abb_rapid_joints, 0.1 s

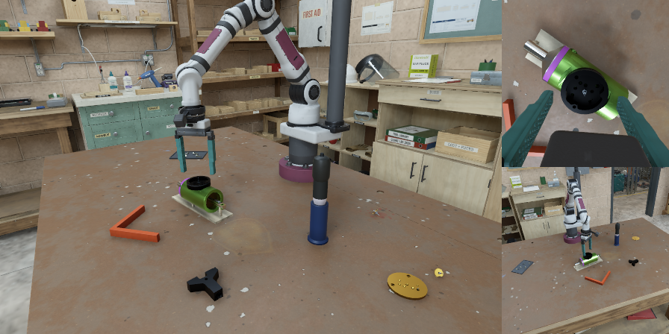R joints -3 31 103 -14 53 127, 402 22 117, 1 0 -100, -67 74 0, 78. Camera 679 774 408, -48 -80 -35, -85 52 -3
MoveAbsJ [-3.1,30.7,103.3,-13.8,53.3,126.9], vmax, fine, tool0;
g_MoveTo 77.8;

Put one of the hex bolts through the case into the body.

MoveAbsJ [-2.3,30.4,103.7,-13.7,53.0,127.2], vmax, fine, tool0;
g_MoveTo 37.7;
